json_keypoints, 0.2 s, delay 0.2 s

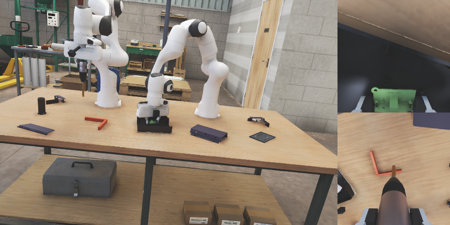R 499 -390 329, 0 0 -100, -24 -97 0, 37. L 376 -17 24, 0 0 -100, -49 87 0, 44. Camera 1781 46 527, -95 2 -30, -1 99 10
{"right": {"points": [499.1, -389.7, 449.3, 506.1, -362.2, 329.3, 492.6, -417.7, 329.4]}, "left": {"points": [375.9, -17.6, 143.6, 359.9, 10.5, 23.7, 391.7, -45.4, 23.6]}}

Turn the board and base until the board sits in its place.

{"right": {"points": [499.1, -389.7, 450.4, 504.9, -367.1, 330.3, 493.8, -412.8, 330.4]}, "left": {"points": [385.9, -26.7, 144.4, 367.2, -7.4, 24.3, 405.0, -46.0, 24.4]}}
